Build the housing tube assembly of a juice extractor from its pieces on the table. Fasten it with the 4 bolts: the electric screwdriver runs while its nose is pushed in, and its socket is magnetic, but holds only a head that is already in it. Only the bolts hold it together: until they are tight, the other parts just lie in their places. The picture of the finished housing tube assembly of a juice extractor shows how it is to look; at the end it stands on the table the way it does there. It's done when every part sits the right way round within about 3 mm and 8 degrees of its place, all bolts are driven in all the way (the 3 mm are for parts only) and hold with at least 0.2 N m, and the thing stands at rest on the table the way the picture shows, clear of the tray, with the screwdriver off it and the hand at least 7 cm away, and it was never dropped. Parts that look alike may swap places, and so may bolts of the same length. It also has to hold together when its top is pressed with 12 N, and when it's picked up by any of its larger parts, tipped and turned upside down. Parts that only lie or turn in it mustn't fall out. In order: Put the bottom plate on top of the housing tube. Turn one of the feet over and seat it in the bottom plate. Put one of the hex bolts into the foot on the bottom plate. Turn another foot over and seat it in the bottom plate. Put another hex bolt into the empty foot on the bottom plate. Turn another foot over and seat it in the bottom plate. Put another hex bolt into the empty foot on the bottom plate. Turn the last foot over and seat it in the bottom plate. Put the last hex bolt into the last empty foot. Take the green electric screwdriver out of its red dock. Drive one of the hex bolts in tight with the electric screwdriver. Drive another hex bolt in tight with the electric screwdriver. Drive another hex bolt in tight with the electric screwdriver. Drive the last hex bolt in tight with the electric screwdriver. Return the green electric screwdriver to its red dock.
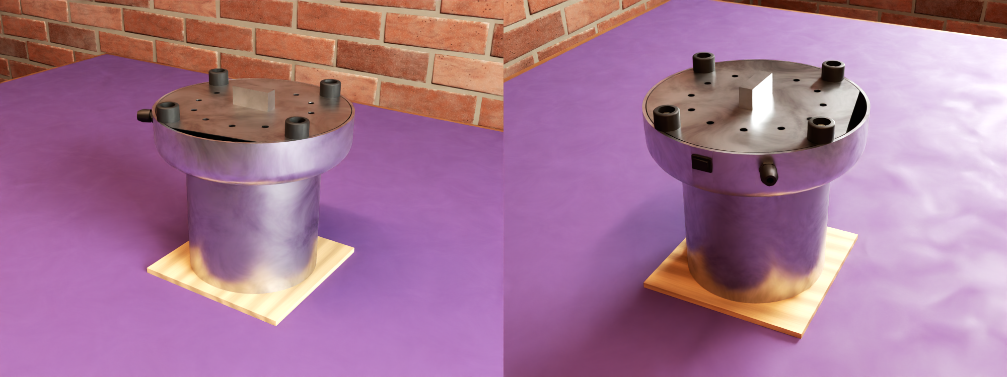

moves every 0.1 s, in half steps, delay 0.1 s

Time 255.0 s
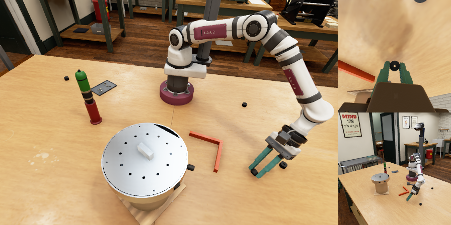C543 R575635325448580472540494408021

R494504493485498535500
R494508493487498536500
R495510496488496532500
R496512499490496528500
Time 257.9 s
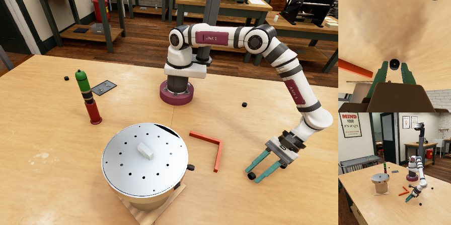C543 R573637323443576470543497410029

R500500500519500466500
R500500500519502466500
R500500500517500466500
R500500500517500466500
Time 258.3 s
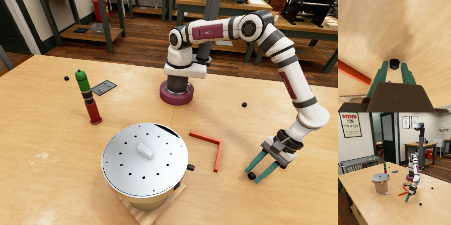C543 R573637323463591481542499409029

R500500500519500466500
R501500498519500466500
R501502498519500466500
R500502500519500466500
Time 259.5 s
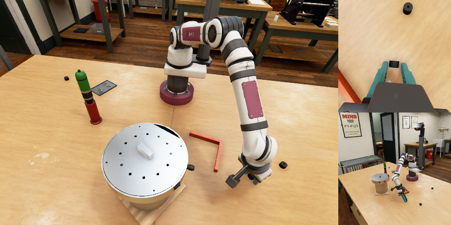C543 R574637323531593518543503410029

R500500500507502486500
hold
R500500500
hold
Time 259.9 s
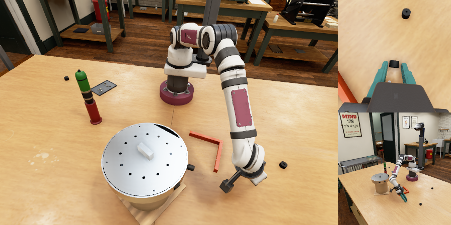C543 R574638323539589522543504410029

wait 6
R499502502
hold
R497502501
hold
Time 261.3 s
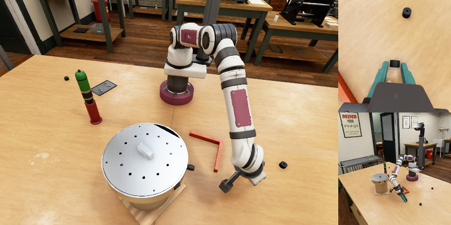C543 R574638324539590522543504410022

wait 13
R500498500
R498492499
R491482495498500506500
R480472490494500511500
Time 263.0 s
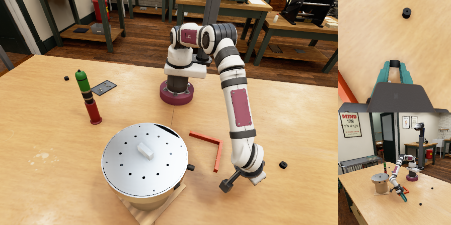C543 R573637324539590522543504410021

R466462487491500518500
R451454482489500524500
R440448478486502531500
R435446474485502535500
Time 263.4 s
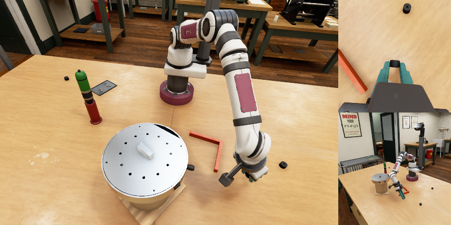C543 R567630321529594516542503409021

R432444470484502537500
R433442469484502537500
R432440470484502537500
R431440472484502537500
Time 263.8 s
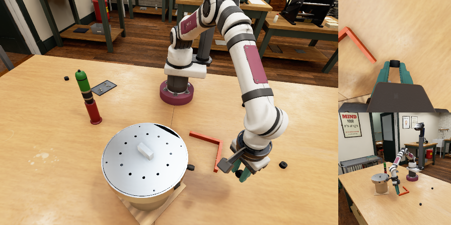C543 R553619315506600505540502408021

R431442474484502537500
R429440473483502539500
R429440473483502539500
R431440474483502539500
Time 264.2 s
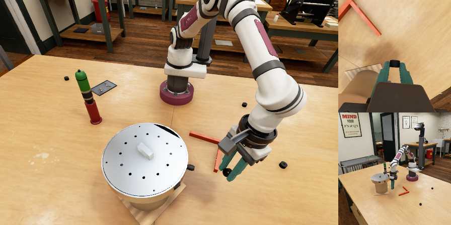C543 R539607309481598493538501408021

R431440472484502537500
R429442472484502537500
R429448473483504539500
R431456474483502539500
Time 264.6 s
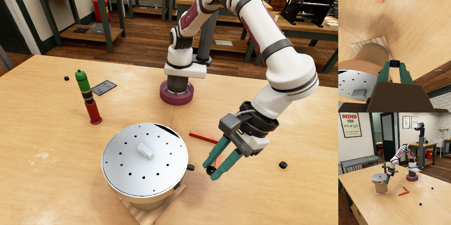C543 R525594304458589483537500407021

R433468475482502538500
R433480475482502536500
R433490475482502536500
R431496472484502537500
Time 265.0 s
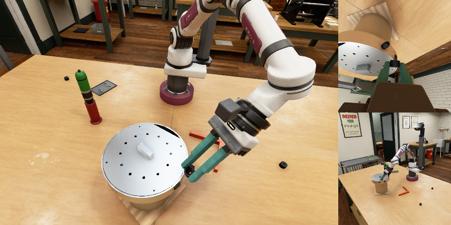C543 R509587298435571473535498406021

R438500473485502535500
R446506478484502530500
R458510482486500525500
R470512489491500518500
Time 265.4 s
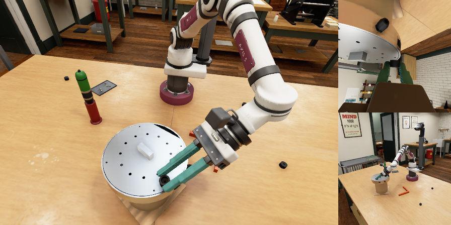C543 R498587293422554469535496406021

R482512496
R492510499499500504500
R498506499
hold
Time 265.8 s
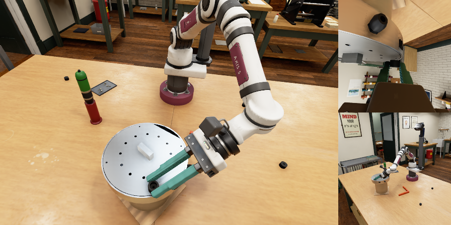C543 R493589292418546467535495407021

hold
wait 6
R500502500
hold
R503504499
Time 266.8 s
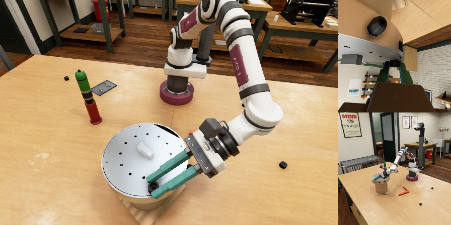C543 R493590292418546467535495407021

hold
R500502500
R500502500
R500502500
hold
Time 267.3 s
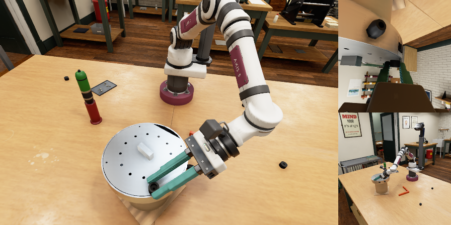C543 R493591292418546467535495407021

R500502500
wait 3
R501500498
hold
hold
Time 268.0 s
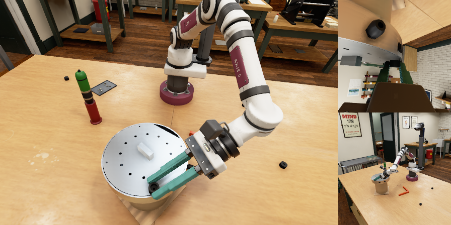C543 R494591292418546467535495407021

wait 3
R500500500500500500514
R500500500500500500513
hold
hold
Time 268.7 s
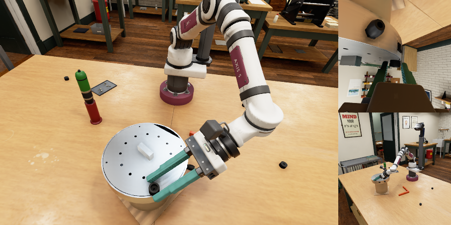C543 R494591292418546467535495407035

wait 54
R500498500
R500496500
R500492500
R500486500
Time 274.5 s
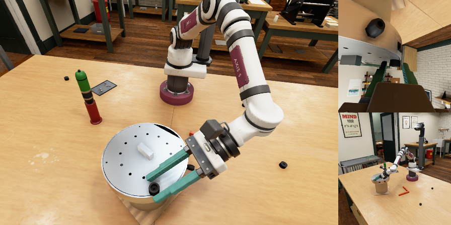C543 R494590292418546467535495407034

R499480504500502500500
R495472509498504499500
R489468519496508499504
R483468534493514495500
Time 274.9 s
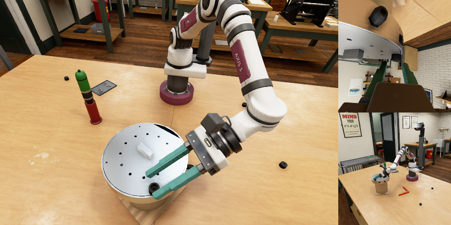C543 R493585293417546468534494406034

R475474550490522492500
R465482566487528489500
R459488575485532488500
R458494578485536488500
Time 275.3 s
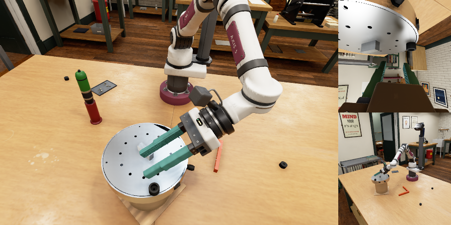C543 R489581302416548475521486403038

R458498578485536488500
R457498580485536488500
R457498580486536486505
R457498580486536486500
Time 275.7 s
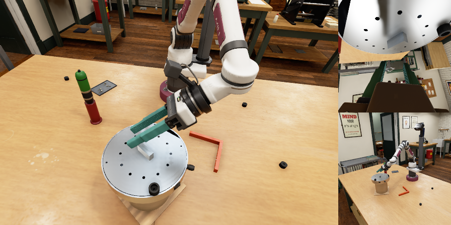C543 R480580318416554489496474403038

R459500581485536488503
R459500581485536488500
R459500581486536486500
R459500581486536486500
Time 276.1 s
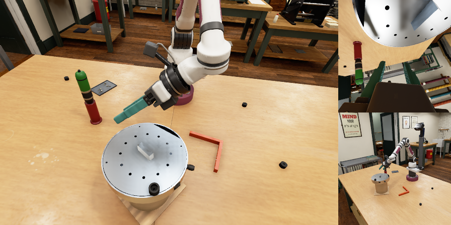C543 R472580334421561503470466411041

R459498583485538488503
R459498581485536488500
R460498579485536488504
R461498577486536486500
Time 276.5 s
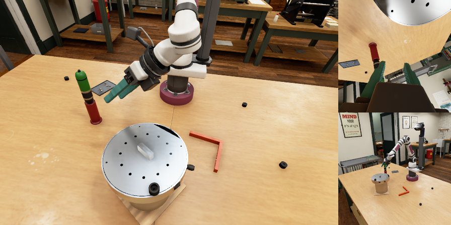C543 R465580350429569514446460426044

R461498577488536487500
R461500577487536489500
R461500577485536488503
R460498579485536488500
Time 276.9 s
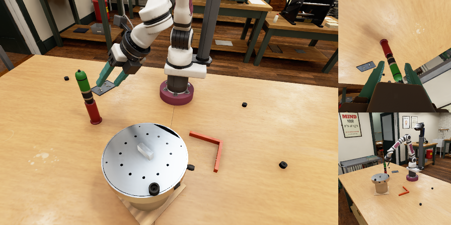C543 R456580368442578523424460448048

R460500579485534488500
R462502580485534488500
R462510580487536489500
R463522576487536489500
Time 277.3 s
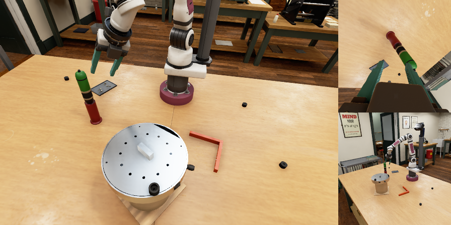C543 R449580381455585525412462470048

R463536576485536488505
R461546577485534488500
R458554578487534489500
R457556576487534489497
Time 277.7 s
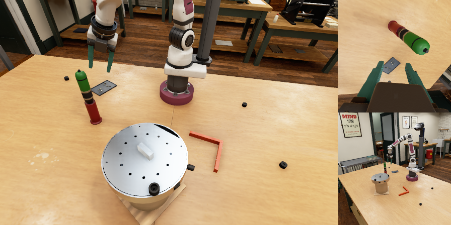C543 R440588398471593525405470500053

R459558575487536489500
R462558573485536490500
R462560573485534490500
R461558575486534491500
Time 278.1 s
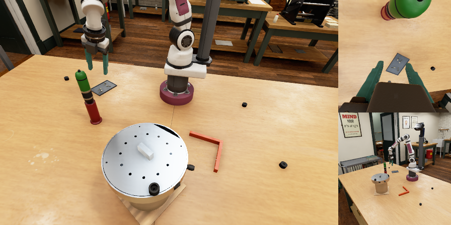C543 R433599411484597520405479523050

R459558575487534489500
R456556573487534489500
R457552569486532491500
R466546562488530491500
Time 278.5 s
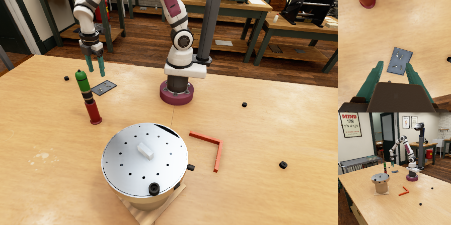C543 R425610425497599512412491547050

R475538550492522493500
R483526534495516496500
R490516520
R495506509500504500500
